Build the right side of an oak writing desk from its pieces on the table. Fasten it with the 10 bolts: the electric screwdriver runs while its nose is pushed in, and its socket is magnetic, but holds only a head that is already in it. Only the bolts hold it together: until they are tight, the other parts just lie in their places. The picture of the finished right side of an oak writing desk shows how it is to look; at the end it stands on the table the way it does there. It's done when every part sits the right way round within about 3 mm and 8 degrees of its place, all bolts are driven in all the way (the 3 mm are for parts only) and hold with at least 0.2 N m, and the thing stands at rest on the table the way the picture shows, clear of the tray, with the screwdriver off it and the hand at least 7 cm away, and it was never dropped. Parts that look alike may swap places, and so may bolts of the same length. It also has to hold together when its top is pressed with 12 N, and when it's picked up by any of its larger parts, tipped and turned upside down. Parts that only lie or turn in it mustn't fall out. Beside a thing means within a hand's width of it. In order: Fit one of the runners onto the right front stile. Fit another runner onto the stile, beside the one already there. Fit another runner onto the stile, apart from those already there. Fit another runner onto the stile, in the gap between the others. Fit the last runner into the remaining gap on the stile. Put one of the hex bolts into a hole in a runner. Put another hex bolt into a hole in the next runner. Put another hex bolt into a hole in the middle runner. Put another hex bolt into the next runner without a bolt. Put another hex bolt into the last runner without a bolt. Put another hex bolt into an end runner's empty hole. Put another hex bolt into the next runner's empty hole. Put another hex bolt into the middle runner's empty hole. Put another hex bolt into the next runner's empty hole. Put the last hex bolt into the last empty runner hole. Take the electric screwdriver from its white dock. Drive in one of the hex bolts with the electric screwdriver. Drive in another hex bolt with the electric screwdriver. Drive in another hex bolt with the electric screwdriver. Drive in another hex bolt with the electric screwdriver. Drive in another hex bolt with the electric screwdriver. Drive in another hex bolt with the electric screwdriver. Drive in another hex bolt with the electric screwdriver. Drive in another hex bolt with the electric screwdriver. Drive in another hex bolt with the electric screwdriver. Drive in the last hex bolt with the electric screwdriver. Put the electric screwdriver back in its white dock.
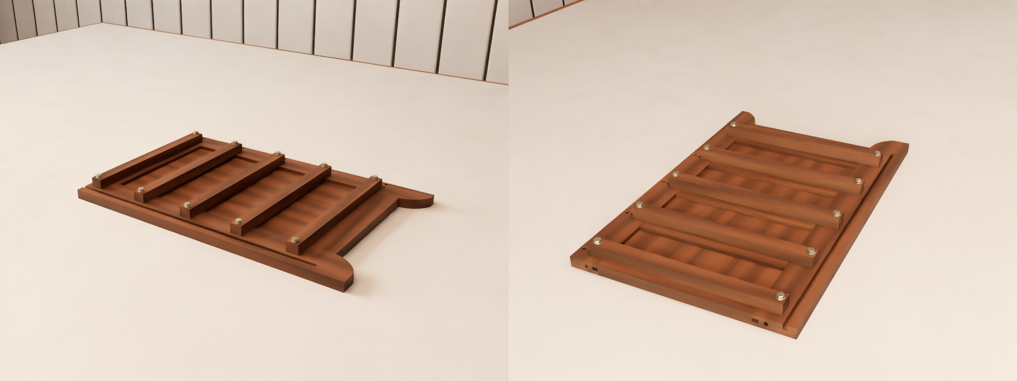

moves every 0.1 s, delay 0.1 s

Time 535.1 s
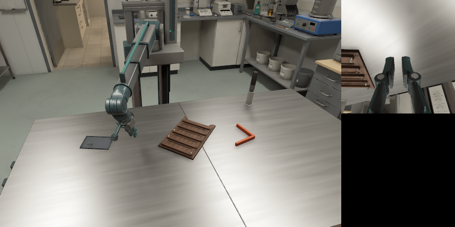C533 R449669465520592533415500552012e441613471

R447503505494550505500
R447502506495550506500
R448502507496550507500
R449502508497550507500
R451503507498550508500
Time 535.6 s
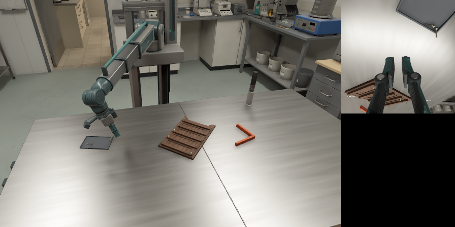C533 R428670467527596510467500594012e420612486

R451504506499550508500
R452505505500550508500
R453506505501550508500
R456507505502550508500
R458508506503550507500
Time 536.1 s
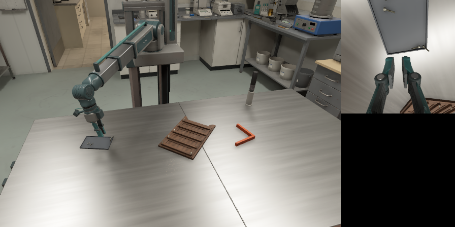C533 R409672470518598494534499594012e409612496

R462508506504550507500
R465508505505550506500
R468509504506550506500
R473511503506550505500
R477512503507549504500
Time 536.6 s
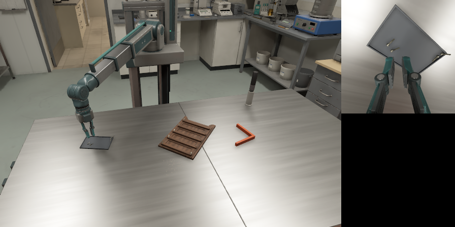C533 R396676472505600494586499551012e403614498

R483511503506545503500
R488510502506539502500
R493509501504526501500
R496508500502515500500
R498505500501506500500
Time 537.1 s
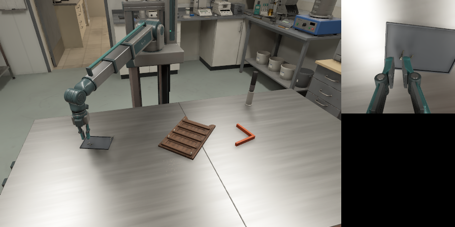C533 R391679473501600500600499506012e401618495

hold
R500501500
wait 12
R499501500
R499503500
R499507499
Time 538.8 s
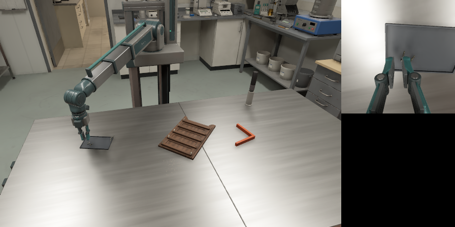C533 R391680473501600500600499504012e400619495

R499510499
R500511500
R500511500
R500508501
hold
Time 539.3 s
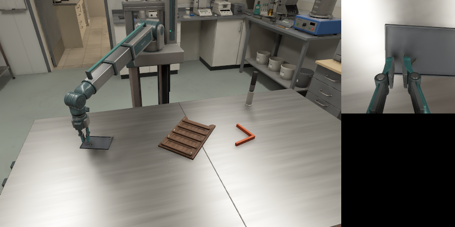C533 R391684473501600500600499504012e400622494

hold
R500501500
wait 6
R500501500
R499502500
R499503500
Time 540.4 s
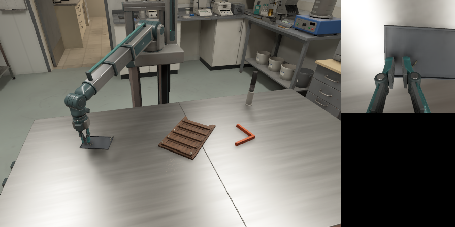C533 R391685473501600500600499504012e400623494

R500503500
R500503500
R500503500
hold
R500500500
